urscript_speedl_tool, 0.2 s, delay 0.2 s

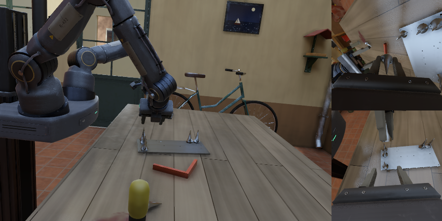R -28 256 892, -12 68 72, 99 1 16, 56. L -37 239 1000, 11 71 -69, 41 60 68, 32. Base. Camera 415, 2 23 97, 100 -9 0

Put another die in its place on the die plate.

speedl(in_tool([-0.030, -0.040, -0.112, -0.05, -0.56, 0.47]), a=5) # right
rq_move(126) # right
speedl(in_tool([0.024, 0.087, 0.029, -0.28, 0.27, 0.99]), a=5) # left
rq_move(255) # left
set_base([0.000, 0.000, 0.00])
